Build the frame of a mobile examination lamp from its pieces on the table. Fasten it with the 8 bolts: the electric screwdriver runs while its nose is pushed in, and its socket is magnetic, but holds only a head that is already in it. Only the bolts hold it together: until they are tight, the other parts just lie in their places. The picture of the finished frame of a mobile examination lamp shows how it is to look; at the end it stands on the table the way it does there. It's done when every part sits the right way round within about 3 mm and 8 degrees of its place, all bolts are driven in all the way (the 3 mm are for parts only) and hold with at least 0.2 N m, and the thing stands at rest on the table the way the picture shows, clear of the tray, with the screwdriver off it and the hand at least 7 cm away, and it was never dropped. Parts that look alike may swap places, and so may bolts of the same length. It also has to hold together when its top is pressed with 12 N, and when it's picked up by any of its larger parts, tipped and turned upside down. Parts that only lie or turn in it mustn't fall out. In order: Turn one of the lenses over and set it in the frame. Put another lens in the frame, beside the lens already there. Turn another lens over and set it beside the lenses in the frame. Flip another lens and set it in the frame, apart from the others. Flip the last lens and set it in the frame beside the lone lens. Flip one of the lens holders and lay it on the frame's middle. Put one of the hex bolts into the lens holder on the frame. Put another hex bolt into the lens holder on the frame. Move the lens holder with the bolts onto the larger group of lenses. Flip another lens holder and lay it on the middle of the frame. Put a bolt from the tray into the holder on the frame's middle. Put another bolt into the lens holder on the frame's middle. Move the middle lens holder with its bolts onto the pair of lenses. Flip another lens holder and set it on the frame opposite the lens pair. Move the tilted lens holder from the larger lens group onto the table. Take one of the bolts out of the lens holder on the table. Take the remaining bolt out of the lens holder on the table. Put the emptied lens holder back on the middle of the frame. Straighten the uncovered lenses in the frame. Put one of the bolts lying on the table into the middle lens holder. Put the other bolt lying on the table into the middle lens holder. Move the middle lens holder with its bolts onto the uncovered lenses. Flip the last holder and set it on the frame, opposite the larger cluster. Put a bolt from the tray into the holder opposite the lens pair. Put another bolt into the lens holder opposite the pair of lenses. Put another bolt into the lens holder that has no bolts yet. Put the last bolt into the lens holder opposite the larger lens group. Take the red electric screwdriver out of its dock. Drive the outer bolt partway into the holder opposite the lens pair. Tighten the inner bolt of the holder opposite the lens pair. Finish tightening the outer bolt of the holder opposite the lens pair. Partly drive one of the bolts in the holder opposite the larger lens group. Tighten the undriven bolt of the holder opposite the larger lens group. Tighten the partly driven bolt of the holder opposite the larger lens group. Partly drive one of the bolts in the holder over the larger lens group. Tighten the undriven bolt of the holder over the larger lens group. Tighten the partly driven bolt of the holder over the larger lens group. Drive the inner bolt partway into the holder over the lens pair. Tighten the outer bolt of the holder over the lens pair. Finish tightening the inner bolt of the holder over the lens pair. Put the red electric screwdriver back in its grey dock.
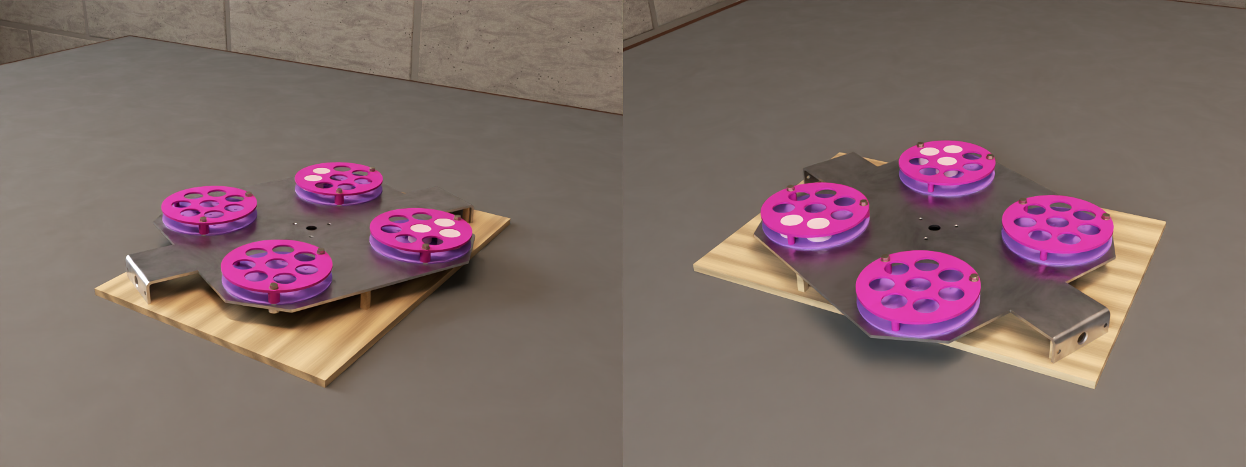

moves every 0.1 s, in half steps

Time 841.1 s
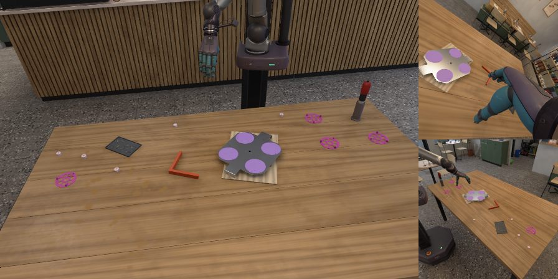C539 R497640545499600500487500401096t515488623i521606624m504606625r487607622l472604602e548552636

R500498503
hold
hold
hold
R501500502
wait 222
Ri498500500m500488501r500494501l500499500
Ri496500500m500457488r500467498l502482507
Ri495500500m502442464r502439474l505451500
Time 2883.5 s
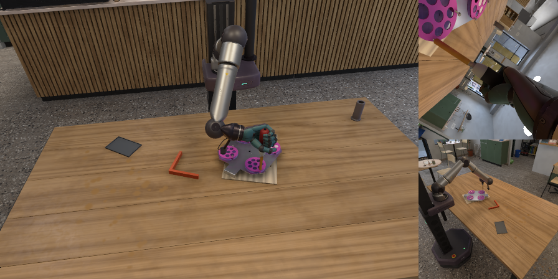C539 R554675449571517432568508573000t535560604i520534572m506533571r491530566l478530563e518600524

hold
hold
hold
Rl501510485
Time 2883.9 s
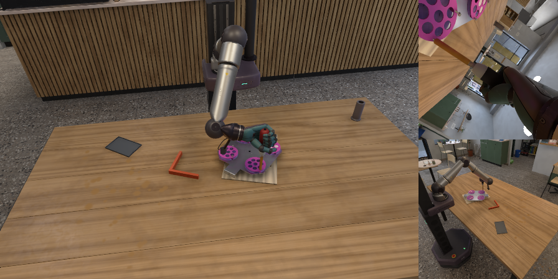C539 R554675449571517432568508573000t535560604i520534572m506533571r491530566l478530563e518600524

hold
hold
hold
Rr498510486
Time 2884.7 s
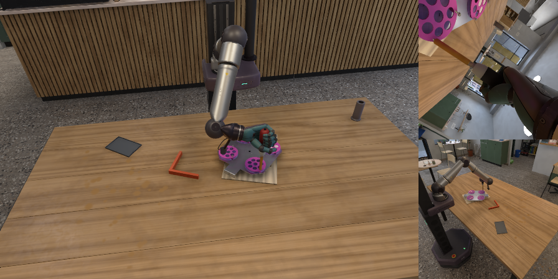C539 R554675449571517432568508573000t535560604i520534572m506533571r490530566l478530563e518600524

Ri500512484r500511486
hold
Rm499511488l501510486
hold
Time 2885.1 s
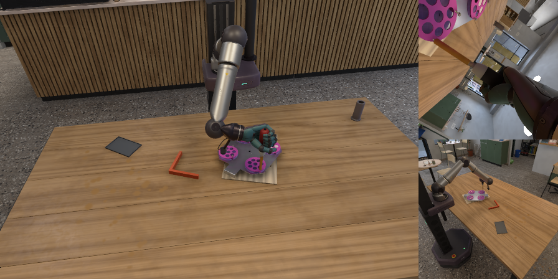C539 R554675449571517432568508573000t535560604i519534572m505533571r491530566l478530563e518600524

Rm500511488
hold
hold
hold
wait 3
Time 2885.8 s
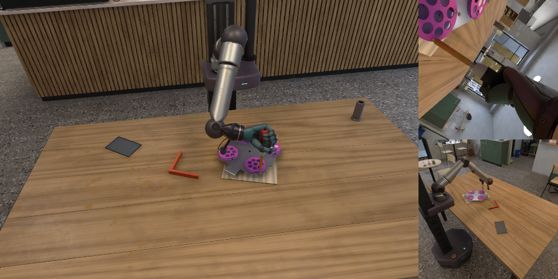C539 R554675449571517432568508573000t535560604i519534572m505533571r491530566l478530563e518600524

hold
hold
hold
hold
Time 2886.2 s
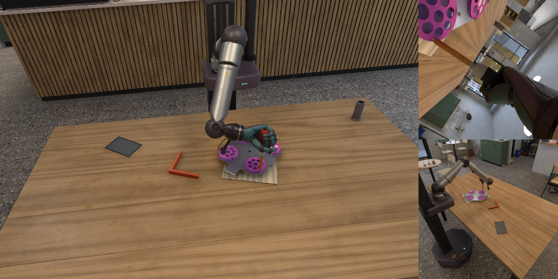C539 R554675449571517432568508573000t535560604i519534572m505533571r491530566l478530563e518600524

hold
hold
R497502502
R498500504
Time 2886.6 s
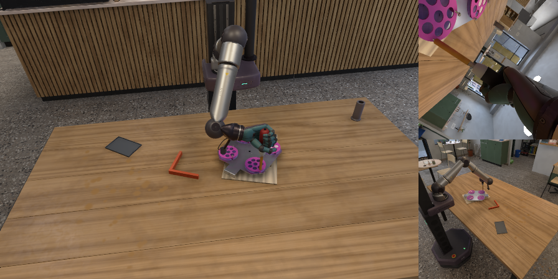C539 R554675449571517432568508573000t535560604i519534572m505533571r491530566l478530563e518600524

R496494505
R496490505
R495484504
R497476502
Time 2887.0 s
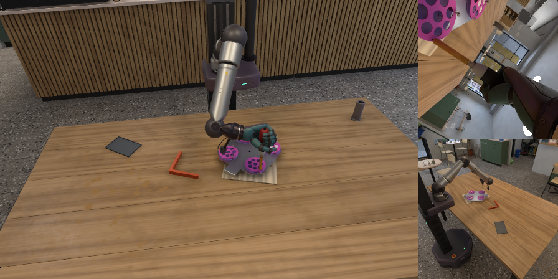C539 R554675450571516431568509573000t535560604i519534572m505533571r491530566l478530563e518599525

R498468504
R499470508
R501474519
R502480533
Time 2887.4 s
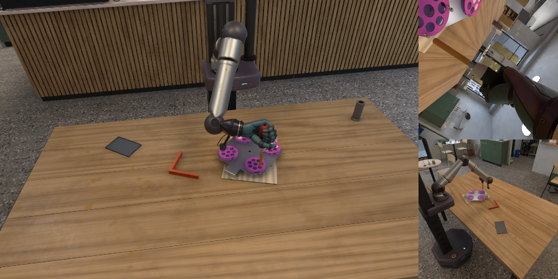C539 R553671450571516431568509573000t535560604i519534572m505533571r491530566l478530563e518596526

R504488554m501511488
R506498570
R507504579
R506506577
